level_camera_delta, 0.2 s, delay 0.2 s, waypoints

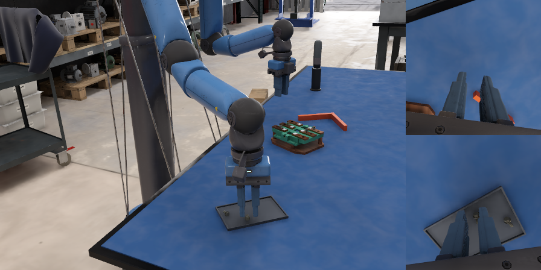R 75 523 787, 1 100 -4, -100 1 9, 18. L 264 462 1454, 0 100 0, 82 1 57, 22. Base. Camera 559, -2 39 92, 100 6 0

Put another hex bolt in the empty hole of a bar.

R498505497504500500500 L499500501500501500500 B500500500
